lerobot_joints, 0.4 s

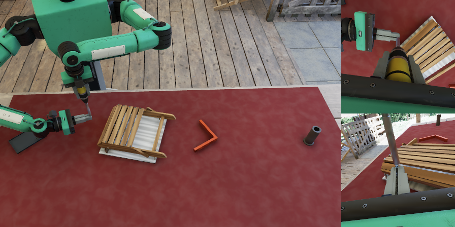R joints 64 57 -90 110 -9 34 -109, 505 -89 118, 3 99 -10, 100 -3 -1, 2. L joints 101 8 -83 93 -79 98 -95, 506 -81 269, 0 0 -100, 3 100 0, 34. Torso joints 550. Base. Camera 1401 -94 1136, -58 27 -77, 41 91 1
{"right_j1.pos": 63.7, "right_j2.pos": 57.3, "right_j3.pos": -89.6, "right_j4.pos": 109.8, "right_j5.pos": -9.1, "right_j6.pos": 33.8, "right_j7.pos": -108.5, "right_grip.pos": 2, "left_j1.pos": 100.7, "left_j2.pos": 7.8, "left_j3.pos": -83.0, "left_j4.pos": 93.4, "left_j5.pos": -79.1, "left_j6.pos": 97.6, "left_j7.pos": -94.7, "left_grip.pos": 31, "t1.pos": 549.6, "forward.pos": 0.0, "left.pos": 0.0, "turn_left.pos": 0.0}

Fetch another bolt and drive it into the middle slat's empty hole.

{"right_j1.pos": 63.7, "right_j2.pos": 57.3, "right_j3.pos": -89.6, "right_j4.pos": 109.8, "right_j5.pos": -9.1, "right_j6.pos": 33.9, "right_j7.pos": -108.6, "right_grip.pos": 0, "left_j1.pos": 100.4, "left_j2.pos": 8.0, "left_j3.pos": -83.2, "left_j4.pos": 93.7, "left_j5.pos": -79.3, "left_j6.pos": 97.4, "left_j7.pos": -94.5, "left_grip.pos": 0, "t1.pos": 549.7, "forward.pos": -0.1, "left.pos": -0.1, "turn_left.pos": 0.0}
